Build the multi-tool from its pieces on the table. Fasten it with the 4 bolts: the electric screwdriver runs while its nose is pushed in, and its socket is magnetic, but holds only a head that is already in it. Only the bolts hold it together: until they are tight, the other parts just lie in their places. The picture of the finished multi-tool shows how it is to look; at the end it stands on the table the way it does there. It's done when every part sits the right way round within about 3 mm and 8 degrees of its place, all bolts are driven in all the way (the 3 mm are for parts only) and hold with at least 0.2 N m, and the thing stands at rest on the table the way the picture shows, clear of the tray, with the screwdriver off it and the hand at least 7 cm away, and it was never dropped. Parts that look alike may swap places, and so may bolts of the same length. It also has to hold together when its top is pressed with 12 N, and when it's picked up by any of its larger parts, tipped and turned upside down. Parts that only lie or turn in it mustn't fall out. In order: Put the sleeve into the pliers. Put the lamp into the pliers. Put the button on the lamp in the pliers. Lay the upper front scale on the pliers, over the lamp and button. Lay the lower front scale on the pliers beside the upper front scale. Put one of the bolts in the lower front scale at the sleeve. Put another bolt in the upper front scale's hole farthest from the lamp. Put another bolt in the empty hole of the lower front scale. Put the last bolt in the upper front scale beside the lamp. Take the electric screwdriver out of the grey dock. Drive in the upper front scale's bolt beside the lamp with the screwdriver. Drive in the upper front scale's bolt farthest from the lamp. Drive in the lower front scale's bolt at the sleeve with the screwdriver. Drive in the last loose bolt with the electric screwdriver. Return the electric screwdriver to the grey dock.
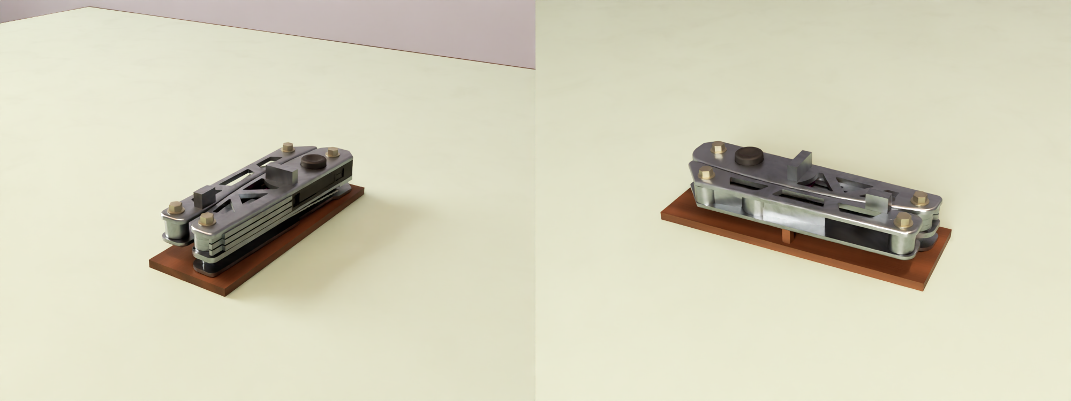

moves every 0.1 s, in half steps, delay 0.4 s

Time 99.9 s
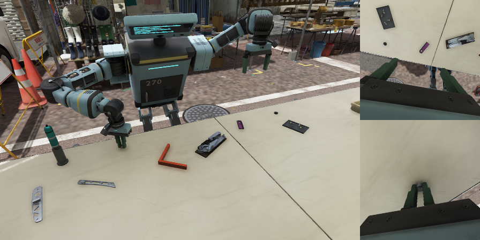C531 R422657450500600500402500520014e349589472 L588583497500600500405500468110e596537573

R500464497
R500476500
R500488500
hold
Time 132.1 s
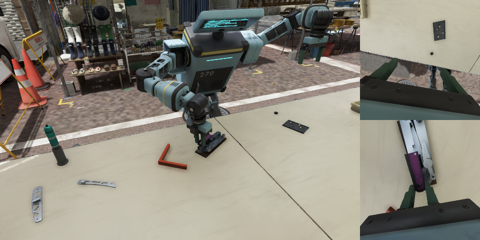C531 R518650441509599509572500430026e456586486 L671583527500600500405500468110e679537603

R498510499505500494500
R500508500510500490500
R500506500508500493500
R501504498
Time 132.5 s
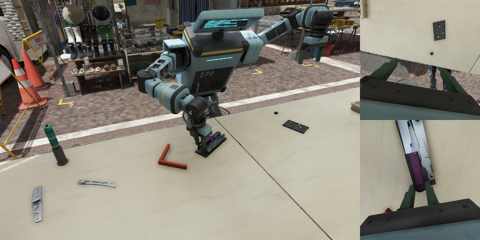C531 R518652441510599511572500431026e456587486 L671583527500600500405500468110e679537603

R502504501
hold
hold
R502504504
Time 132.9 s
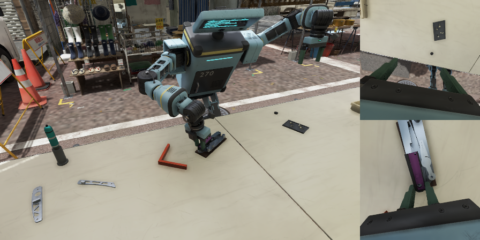C531 R518653440515597516572501431026e457589486 L671583527500600500405500468110e679537603

hold
R502504504
R503502505499500502500e501492498
R505502504495500506500
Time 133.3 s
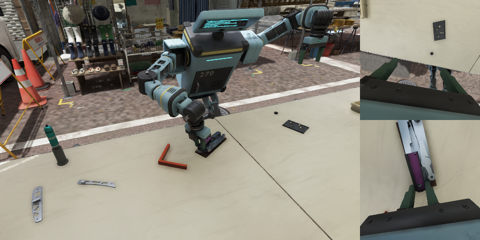C531 R518653441515598516572501431026e457589486 L671583527500600500405500468110e679537603

R505500504491500508500
R503500503490500510500
R503502503490500510500
R503502503490498510500
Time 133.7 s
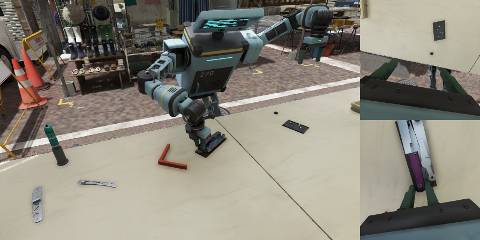C531 R518654441512598514572501430026e457588486 L670582527500600500405500468110e679537603

R503502503491498508500
R503502500492498507500
R503502500493500505500
R502502501495502503500
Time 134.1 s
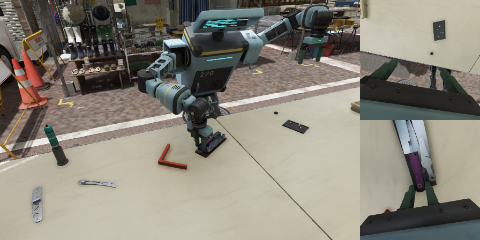C531 R518654441504600505572500431026e457586485 L671583527500600500405500468110e679537603

hold
R502502501
R502504501
hold
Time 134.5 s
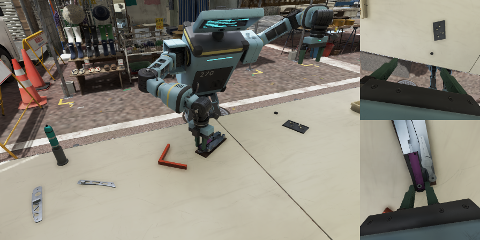C531 R518654441500600500572500430026e457586485 L671583527500600500405500468110e679537603

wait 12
R502504501500500500514
R502504501500500500506
hold
R501500498
hold
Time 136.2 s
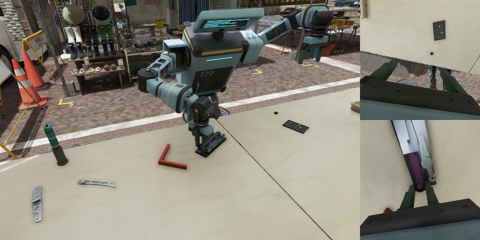C531 R518655441500600500572499430034e457586485 L671583527500600500405500468110e679537603

hold
hold
hold
hold
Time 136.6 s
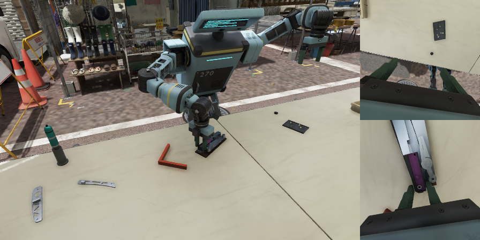C531 R518655441500600500572500430032e457586485 L671583527500600500405500468110e679537603

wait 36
R500494500
R502480501
R498462506
R490446512
R479438527500500500496e467468512
R462442547
R446450562502500501492
